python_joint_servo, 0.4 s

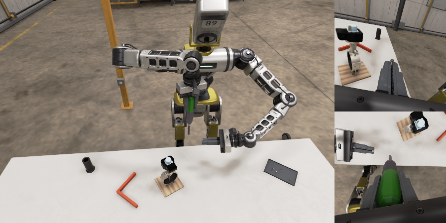R joints 124 35 -98 107 -61 93 56, 376 -111 406, 1 0 -100, 26 -97 0, 30. L joints 57 37 -86 91 -26 43 -103, 391 -34 192, -17 -97 -18, -98 18 -2, 2. Torso joints 457. Base. Camera 1019 -227 944, -76 2 -65, 5 100 -3
right.servo_j([2.159, 0.611, -1.718, 1.865, -1.058, 1.621, 0.973])
right.gripper.move(0.030)
left.servo_j([0.995, 0.651, -1.507, 1.586, -0.452, 0.750, -1.792])
left.gripper.move(0.002)
torso.move(0.457)
base.move(0.000, 0.000, 0.000)

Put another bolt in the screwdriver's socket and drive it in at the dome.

right.servo_j([2.161, 0.611, -1.717, 1.864, -1.056, 1.623, 0.974])
right.gripper.move(0.001)
left.servo_j([0.909, 0.506, -1.432, 1.528, -0.404, 0.717, -1.841])
left.gripper.move(0.000)
